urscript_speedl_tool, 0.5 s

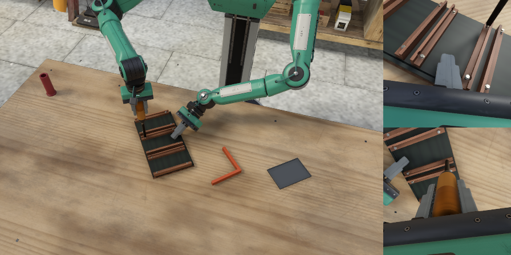R -195 929 850, 1 100 -1, -97 1 -23, 33. L -69 1092 856, -66 51 -55, -64 0 77, 0. Base. Camera 1122, 0 77 64, 100 0 0

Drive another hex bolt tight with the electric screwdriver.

speedl(in_tool([0.000, 0.001, 0.010, 0.00, 0.00, 0.00]), a=5) # right
rq_move(202) # right
speedl(in_tool([0.000, 0.000, 0.000, 0.00, 0.00, 0.00]), a=5) # left
rq_move(248) # left
set_base([0.000, 0.000, 0.000])
